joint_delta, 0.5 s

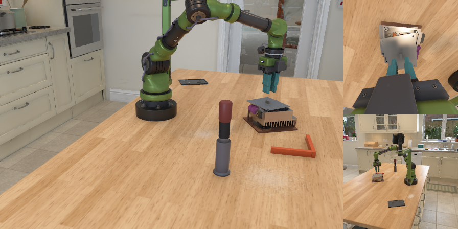R joints 39 46 70 95 -70 87 60, 436 56 133, -1 -1 -100, -71 -71 1, 22. Camera 464 -1164 485, -30 88 -36, 95 32 0

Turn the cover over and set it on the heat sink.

R499510491509497479515500
